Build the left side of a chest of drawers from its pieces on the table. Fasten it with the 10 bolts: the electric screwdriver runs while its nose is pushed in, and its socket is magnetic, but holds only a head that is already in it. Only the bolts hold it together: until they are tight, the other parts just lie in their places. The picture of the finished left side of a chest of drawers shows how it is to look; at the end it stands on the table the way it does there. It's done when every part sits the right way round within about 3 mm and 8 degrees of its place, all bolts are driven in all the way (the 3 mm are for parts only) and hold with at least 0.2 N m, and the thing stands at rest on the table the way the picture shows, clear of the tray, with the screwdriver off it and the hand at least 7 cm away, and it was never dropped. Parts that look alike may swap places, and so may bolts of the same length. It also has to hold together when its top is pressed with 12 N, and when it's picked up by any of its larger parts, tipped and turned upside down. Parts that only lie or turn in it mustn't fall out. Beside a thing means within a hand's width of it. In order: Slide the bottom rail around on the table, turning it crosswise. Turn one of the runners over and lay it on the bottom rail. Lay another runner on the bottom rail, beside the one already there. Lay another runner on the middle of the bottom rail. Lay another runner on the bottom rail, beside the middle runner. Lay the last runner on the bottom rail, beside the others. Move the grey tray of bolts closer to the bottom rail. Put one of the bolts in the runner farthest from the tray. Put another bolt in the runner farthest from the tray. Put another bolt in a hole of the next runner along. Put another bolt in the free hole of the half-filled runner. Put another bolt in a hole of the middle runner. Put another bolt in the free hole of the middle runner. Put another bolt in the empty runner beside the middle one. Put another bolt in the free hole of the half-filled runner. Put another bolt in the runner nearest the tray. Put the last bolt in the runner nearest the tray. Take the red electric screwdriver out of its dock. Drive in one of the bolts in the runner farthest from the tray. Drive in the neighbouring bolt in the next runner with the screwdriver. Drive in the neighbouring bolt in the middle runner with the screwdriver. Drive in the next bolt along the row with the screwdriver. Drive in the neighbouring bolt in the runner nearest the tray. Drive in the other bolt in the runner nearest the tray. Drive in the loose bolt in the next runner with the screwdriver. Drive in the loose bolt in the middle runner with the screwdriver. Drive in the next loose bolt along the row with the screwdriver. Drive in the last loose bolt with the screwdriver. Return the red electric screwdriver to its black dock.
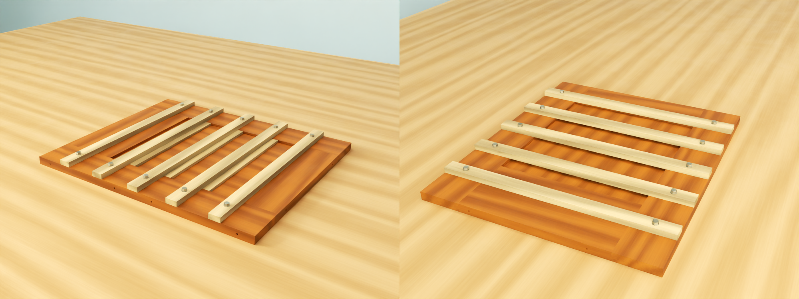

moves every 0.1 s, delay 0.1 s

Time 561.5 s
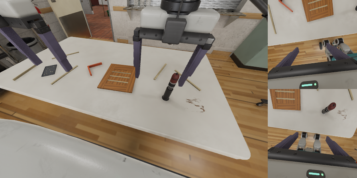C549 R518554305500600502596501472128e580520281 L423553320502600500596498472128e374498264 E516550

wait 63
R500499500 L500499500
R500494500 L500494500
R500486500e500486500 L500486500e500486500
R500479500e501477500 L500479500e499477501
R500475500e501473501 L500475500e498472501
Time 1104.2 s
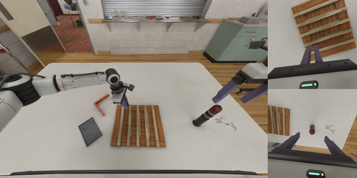C547 R601584307499600502600501499114e633542244 L481636331512599497475500403015e407554298 E500548

L458496488507514522505
L458497488508514521500
L458500487508514521500
L458502488509514521500
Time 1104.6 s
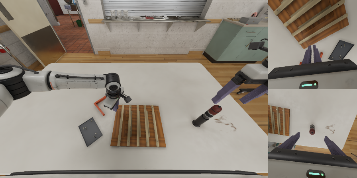C547 R601585307499600502600501499114e633542244 L465636326485599508457500410009e406549298 E500548

L459503488511513520500e499492501
Re500500500 L459504487512513519500
L459505487512514518500
L460507488513514517500
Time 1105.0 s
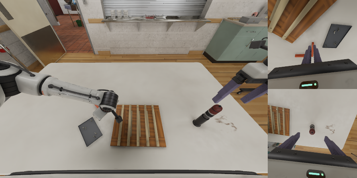C547 R601584307499600502600501499114e633542244 L447637320461587530439500421010e405545298 E500548

L461509487514513517500
L463508488514512515500
L470507490512510512500
L480505492509507508500
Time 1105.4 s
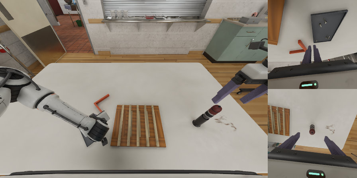C547 R601584307499600502600501499114e633542244 L430641315451568554425499434010e405550297 E500548

L489502496505504504500
hold
L499500499500500501500
hold
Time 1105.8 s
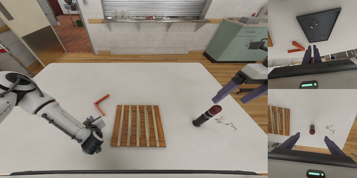C547 R601584307499600502600501499114e633542244 L426642313451562562422500438010e405554297 E500548

L500501500
hold
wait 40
L500500500500500500511
L500497500
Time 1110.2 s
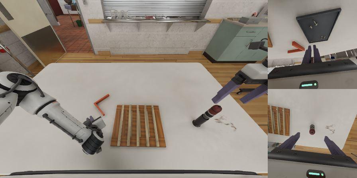C547 R601584307499600502600501499114e633542244 L426642313451562561422499438010e406554297 E500548

L500494500
L500491499499497499500
L500489499498494498500
L501490497497489497500
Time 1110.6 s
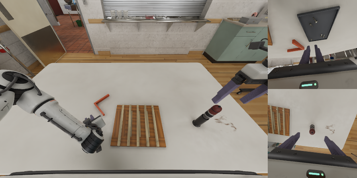C547 R601584307499600502600501499114e633542244 L427639313449563559424499436021e405552297 E500548

L502493495495484495500
L503496495494480493500
L504498494494478492500
L504500493494476491500
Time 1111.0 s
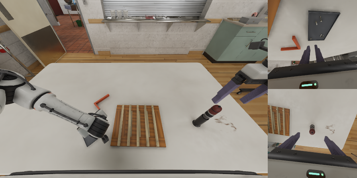C547 R601584307499600502600501499114e633542244 L427636311443571540442499418021e402550296 E500548

L504500492495476490500
L504500492496477490500
L504500493497478490500e490498495
Re500500500 L504501493498478490500
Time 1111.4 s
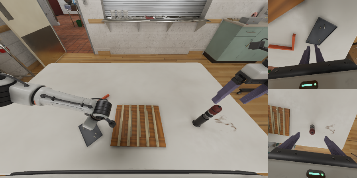C547 R601584307499600502600501499114e633542244 L429636308444582514475499403021e398551294 E500548

L504501493499478490500
L505502492500478490500
L505504491501477489500
L505504492502476489500
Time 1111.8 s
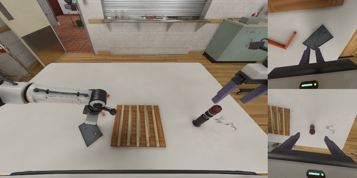C547 R601584307499600502600501499114e633542244 L431636305456590496508499400021e393551290 E500548

L506504491502476489500
L506504491503477490500
L506504492504478491500
L506505492505478491500
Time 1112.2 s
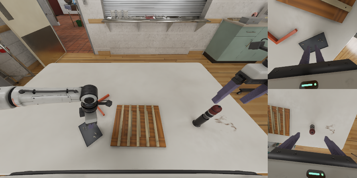C547 R601584307499600502600501499114e633542243 L433638301474596487543499410021e385552284 E500548

L506506492505478491500
L507507492506478492500
L507507492507477492500
L507507492508477493500
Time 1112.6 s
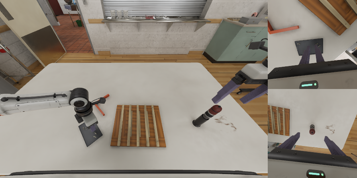C547 R601584307499600502600501499114e633542243 L436641297493599491574499432021e376554273 E500548

L507506493508479494500
L506505495506484495500
L503503497504490497500
L501501499502495499500
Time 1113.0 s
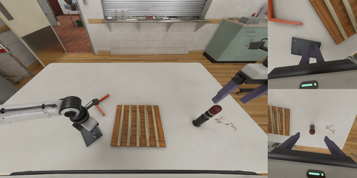C547 R601584307499600502600501499114e633542244 L438643295501600499587499452021e372556268 E500548

hold
hold
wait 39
L500503499
L501506499
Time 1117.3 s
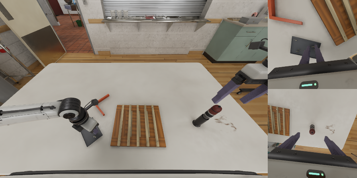C547 R601584307499600502600501499114e633542244 L438643294501600500589499454021e372556267 E500548

L501508499e502500503
L501510499500501500500
L501510499
L500509499
